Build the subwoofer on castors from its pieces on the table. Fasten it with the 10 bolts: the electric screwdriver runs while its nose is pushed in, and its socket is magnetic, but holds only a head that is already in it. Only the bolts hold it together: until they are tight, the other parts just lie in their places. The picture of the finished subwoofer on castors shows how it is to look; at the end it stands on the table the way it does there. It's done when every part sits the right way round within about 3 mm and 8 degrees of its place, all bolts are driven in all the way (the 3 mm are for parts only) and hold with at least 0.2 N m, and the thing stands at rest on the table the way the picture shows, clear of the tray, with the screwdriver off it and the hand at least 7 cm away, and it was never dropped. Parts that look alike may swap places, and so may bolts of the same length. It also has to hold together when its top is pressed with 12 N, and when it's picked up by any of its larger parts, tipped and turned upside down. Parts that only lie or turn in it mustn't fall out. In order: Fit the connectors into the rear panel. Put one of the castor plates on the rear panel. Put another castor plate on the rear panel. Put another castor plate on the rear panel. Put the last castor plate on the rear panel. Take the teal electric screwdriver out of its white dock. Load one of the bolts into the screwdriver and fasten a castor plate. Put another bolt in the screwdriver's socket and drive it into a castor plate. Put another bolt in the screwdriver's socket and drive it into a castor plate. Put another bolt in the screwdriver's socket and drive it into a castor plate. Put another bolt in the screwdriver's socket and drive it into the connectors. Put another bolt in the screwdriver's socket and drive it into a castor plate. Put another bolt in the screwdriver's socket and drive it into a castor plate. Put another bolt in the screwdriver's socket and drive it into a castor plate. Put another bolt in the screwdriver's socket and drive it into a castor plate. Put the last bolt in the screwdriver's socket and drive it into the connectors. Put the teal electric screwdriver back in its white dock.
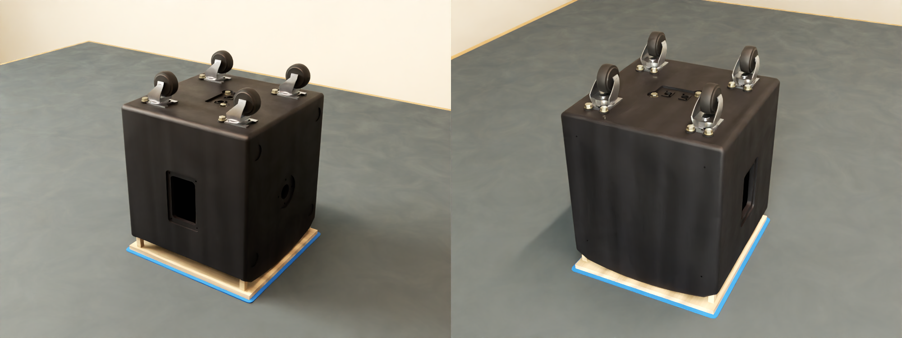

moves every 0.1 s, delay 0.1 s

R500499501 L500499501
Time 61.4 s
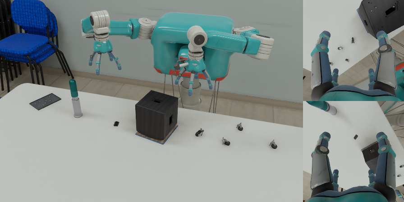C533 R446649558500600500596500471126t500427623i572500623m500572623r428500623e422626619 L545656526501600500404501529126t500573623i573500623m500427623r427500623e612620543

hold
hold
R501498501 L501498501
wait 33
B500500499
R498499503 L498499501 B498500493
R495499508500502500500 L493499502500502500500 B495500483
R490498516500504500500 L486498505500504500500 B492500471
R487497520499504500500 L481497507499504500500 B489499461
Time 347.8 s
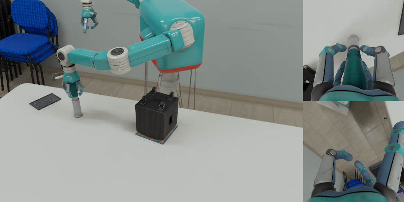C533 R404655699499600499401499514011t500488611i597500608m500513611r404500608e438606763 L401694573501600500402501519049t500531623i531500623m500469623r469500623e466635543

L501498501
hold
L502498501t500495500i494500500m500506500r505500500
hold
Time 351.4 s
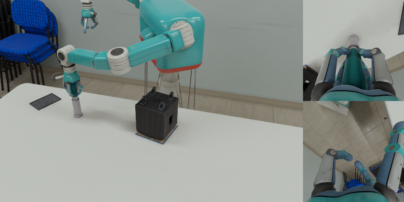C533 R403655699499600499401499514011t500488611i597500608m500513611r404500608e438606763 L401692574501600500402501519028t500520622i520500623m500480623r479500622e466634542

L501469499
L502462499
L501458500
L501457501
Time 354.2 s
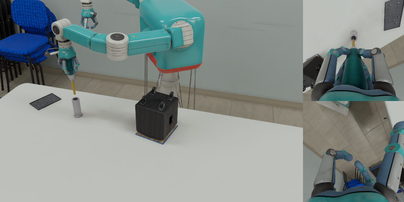C533 R403655699499600499401499514011t500488611i597500608m500513611r404500608e438606763 L402662573501600500401501517028t500520622i520500623m500480623r479500622e466618540

L528482484500488500500
L534477481500485500500
L536474480500483500500e526483468
L537474480500483500500
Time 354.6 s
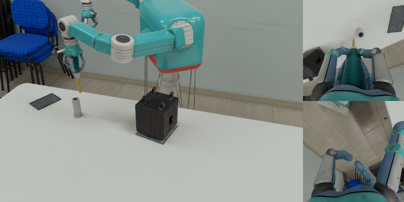C533 R403655699499600499401499514011t500488611i597500608m500513611r404500608e438605763 L414655566500600500400500497027t500520622i520500623m500480623r479500622e475614527

L538475480500483500500e530481472
L538476480500482499500e532477475
L538474480500482499500t500470480
L539472481500483500500
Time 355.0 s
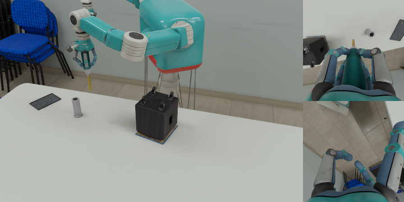C533 R403655699499600499401499514011t500488611i597500608m500513611r404500608e438606763 L430645557500600500404500471027t500520622i520500623m500480623r479500622e489605515

L538474481500483500500
L535474482500483499500
L532476483500484499500
L524480487500488500500
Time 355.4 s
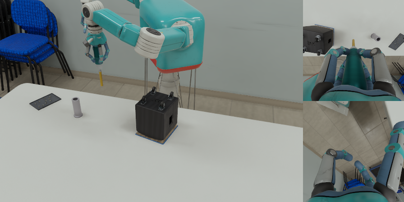C533 R404655699499600499401499514011t500488611i597500608m500513611r404500608e438606763 L445635549500600500415500448027t500520622i520500623m500480623r479500622e504600508

L516486491500493500500
L509492496500497499500
hold
L501497500500499500500
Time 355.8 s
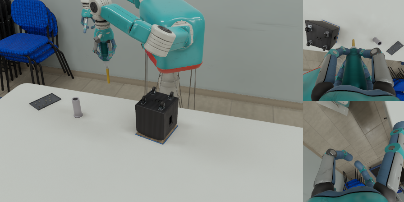C533 R404655699499600499401499514011t500488611i597500608m500513611r404500608e438606763 L451631546501600500420500440027t500520622i520500623m500480623r479500622e508599507

hold
Lm499542465
Lm499542465
Lm499542465
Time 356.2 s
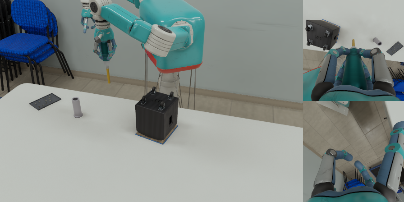C533 R404655699499600499401499514011t500488611i597500608m500513611r404500608e438606763 L451631546500600500421500439027t500520622i520500623m500480623r479500622e508598507

Lm499542465
Lm499542465
Lm499542465
Lm499542465
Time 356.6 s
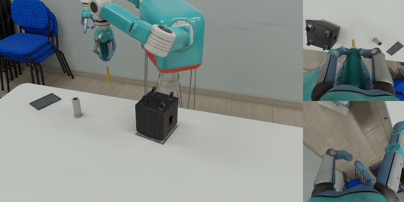C533 R404655699499600499401499514011t500488611i597500608m500513611r404500608e438606763 L451631546501600500421500439027t500520622i520500623m500480623r479500622e508598507

Lm499542465
Lm499542465
Lm499542465
Lm499542465
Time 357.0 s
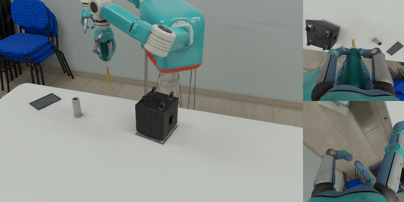C533 R404655699499600499401499514011t500488611i597500608m500513611r404500608e438606763 L451631546501600500421500439027t500520622i520500623m500480623r479500622e508599507

Lm499542465
Lm499542465
Lm499542465
Lm499542465
Lm499542465
Lm499542464r541500464 B500500501
R500498499 L502497500m499542464 B500500506
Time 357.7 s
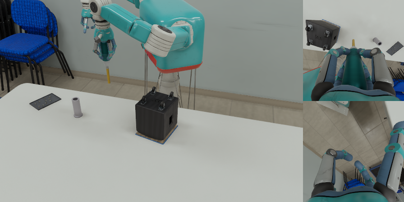C533 R404655699499600499401499514011t500488611i597500608m500513611r404500608e438606763 L451631546501600500421500439027t500520622i520500623m500480623r479500622e508599507

R498498495500499500500 L506497497500499500500m499542464 B500500514
R497498489500497500500 L511497493500497500500m499542465 B499500524
R496498484500496500500 L516498491500496500500m499542465 B499501533
R496498482500496500500 L517498491500497500500m499542464 B499502541
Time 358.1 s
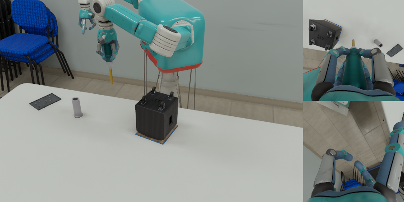C533 R400655690500600499400500506011t500488611i597500608m500513611r404500608e428607754 L459631541501600500426500433027t500520622i520500623m500480623r479500622e522598506

R496500481500496500500 L514498490500497500500m499542464 B499503548
R497499482500496500500 L514498490500496500500m499542464 B499504556
R498498483500497501500 L516497491500496500500m499542464 B498506562
R501498484500497501500 L516496493500497500500m499542464 B498508567
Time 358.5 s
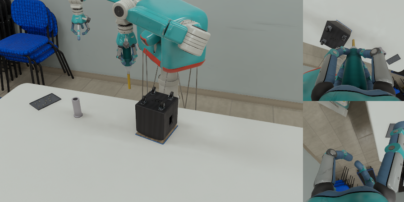C533 R394655665500600499401500485011t500488611i597500608m500513611r404500608e408608732 L482631531501600500441500419027t500520622i520500623m500480622r479500622e552598509

R502499485500497500500 L514497494500498500500m499542464 B498510572
R502499484500497500500 L513498494500497500500m499542464 B499512578
R504498485500498500500 L513498494m499542464 B499514580
R505498489 L512497496500498500500i459500462m499542464 B498517580
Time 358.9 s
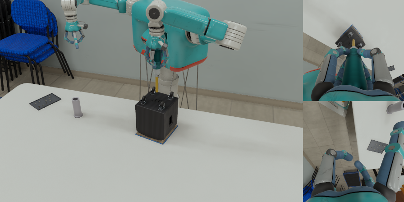C533 R394655631500600499408499460011t500488611i597500608m500513611r404500608e390609698 L515631525501600500464500407027t500520622i520500623m500480622r479500622e589598523

R504499495 L507497497m499542465 B497520576
R504499498 L504497498m499542465 B497522578
R505499498 L504498497m499542465 B498525578
R506498497 L504498495500501500500m499542465 B498528573
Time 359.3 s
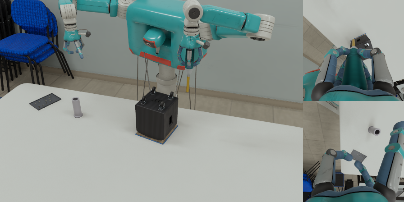C533 R403655599500600499421499439011t500488611i597500608m500513611r404500608e381609663 L547631528500600500489500401027t500520622i520500622m500480622r479500622e618597546

R504499501 L501498495500502500500m499542465 B497530566
R500499507499502500500 L496497497499502500500m499541465 B496533562
R500498508 L496497497499502500500m499541465 B496536560
R502498504500502500500 L499498495m499541465e498497499 B496538556
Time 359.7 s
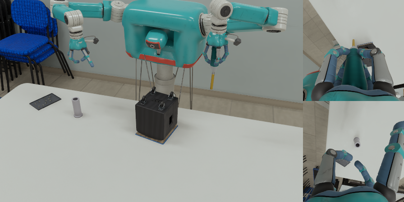C533 R416655577500600498435499424011t500488611i597500608m500513611r404500608e378609635 L570631534500600500508500400027t500520622i520500622m500480622r479500622e634598567

R501499504 L499498494500502500500m499541465 B496540547
R497499509500503500500 L493497495500503500500m499541465 B496542539
R494498512500504500500 L490497494500503500500m499541465 B495544532
R495498511500503500500 L492497494500503500500m499541465 B496545530
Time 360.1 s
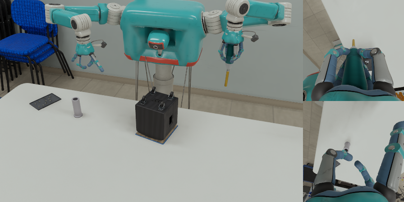C533 R424655566500600499442499419011t500488611i597500608m500513611r404500608e378608623 L582631538500600500517500401027t500520622i520500622m500480622r479500622e639597577

R499498508 L496496498m499541465 B497546533
R501498505500501500500 L500497498500501500500m499541465 B498547520
R492498509500503500500 L490498492500503500500m499541465
R488498514500504499500 L485496493499504500500m499541465
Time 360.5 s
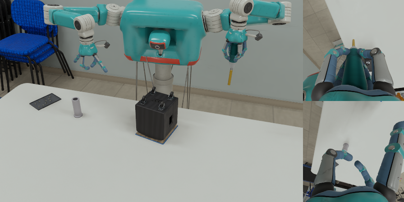C533 R427655565500600499444499417011t500488611i597500608m500513611r404500608e378608620 L585631539500600501519501402027t500520622i520500622m500480622r479500622e640598581

R494498511500503500500 L490496498499503500500m499541465
R499499504 L498498499m499541465
R500499501 Lm499541465
R499498502 L499497501m499541465
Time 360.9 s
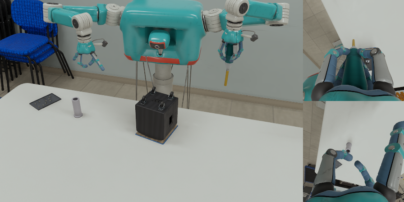C533 R425655568500600499442499419011t500488611i597500608m500513611r404500608e377607622 L583631539500600500516500401027t500520622i520500622m500480622r479500622e639598580

R498498504 L498497502500501500500m499541465
R498498504500501500500 L497498500m499541465
R498499503 L497498498m499541465
R499499503500501500500 L497497498m499541465
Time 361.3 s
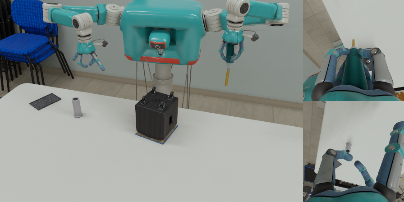C533 R425655569500600499442499419011t500488611i597500608m500513611r404500608e376607622 L582631539500600500516500401027t500520622i520500622m500480622r479500622e638598580

R500498500500500500500 L501497502m499541465 B500500500
Lm499541465
Lm499541465
R496499505500502500500 L493499496500502500500m499541465
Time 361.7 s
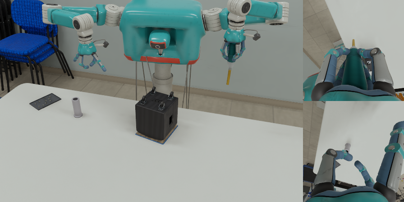C533 R427654569500600499443499418011t500488611i597500608m500513611r404500608e377607621 L585631542500600500518500402027t500520622i520500622m500480622r479500622e639598582

R493501504 Lm499541465
R494501505 L499497501m499541465
R493504506499499500500 L506496507500499500500m499541465
R482512508 L505497505500499500500m499541465
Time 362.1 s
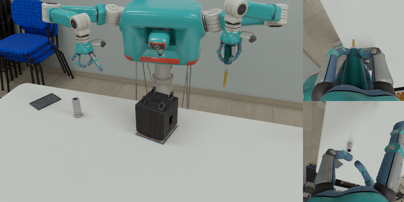C533 R422656571500600499441499420011t500488611i597500608m500513611r404500608e375607626 L582631539500600501515500401027t500520622i520500622m500480622r479500622e637598579

R469520510500499500500 L502498502500499500500m499541465
R463524515 Lm499541465
R462523518 Lm499541465
R460523519 Lm499541465
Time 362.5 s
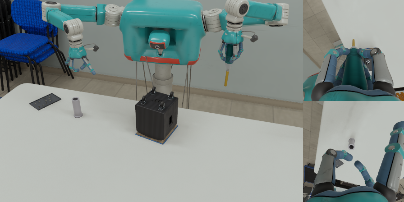C533 R409665575500600499441499419011t500488611i597500608m500513611r404500608e370609639 L582631539500600501516501401027t500520622i520500622m500480622r479500622e638598580

R459524518 Lm499541465
R459525517 Lm499541465
R460524517 Lm499541465
R459523517 L500497501m499541465
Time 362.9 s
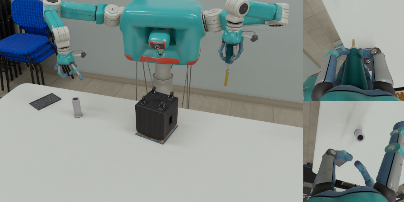C533 R391676582500600499441499419011t500488611i597500608m500513611r404500608e368609651 L582631539500600501516501401027t500520622i520500622m500480622r479500622e638598580

R458523518 Lm499541465
R458523518 Lm499541465
R458523519 Lm499541465
R459523518 Lm499541465
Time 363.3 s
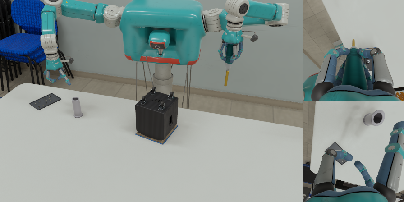C533 R373687589500600499441499419011t500488611i597500608m500513611r404500608e368608658 L582631539500600501516501401027t500520622i520500622m500480622r479500622e638598580

R460524517500501500500 Lm499541465
R460523517 Lm499541465
R459523517 Lm499541465
R459523517500500501500 Lm499541465
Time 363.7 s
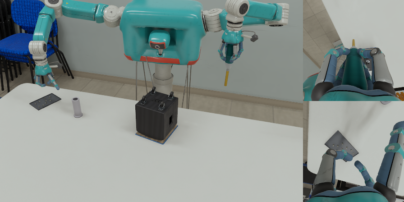C533 R355698597500600499441500419011t500488611i597500608m500513611r404500608e368611659 L582631539500600501516501401027t500520622i520500622m500480622r479500622e638598580

R460524517e498511494 Lm499541465
R461523517 Lm499541465
R463520515 Lt500471481m499541465
R473515512 Lm499541465
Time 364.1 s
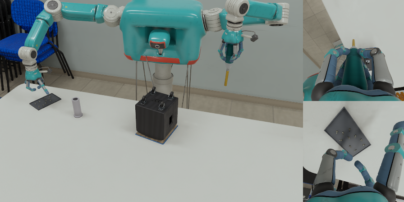C533 R337709603500600500441500419011t500488611i597500608m500513611r404500608e367617657 L582631539500600501516500401027t500520622i520500622m500480622r479500622e638598580

R485508506 Lm499541465
R491504504e499516505 Lm498541465
R494501504 Lm498541465e500501500
Re500507505 Lm498541465
